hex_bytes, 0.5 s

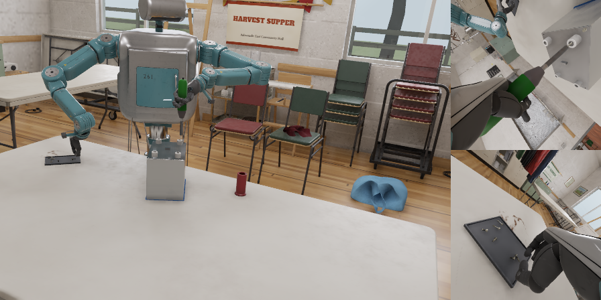R -629 674 1721, -3 100 6, -54 -7 84, 3, tips 17 34 106, 18 61 108, 7 43 74. L -133 352 1509, 10 19 -98, 98 -17 7, 0, tips 19 -62 117, 22 -68 124, 5 -38 120. Base. Camera 1459, 2 33 94, 100 -7 0

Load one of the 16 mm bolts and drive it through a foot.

800800800800800800F798008008008008008008008008008677C38397FB7E97FEFFF800800800800800800800800800800800800
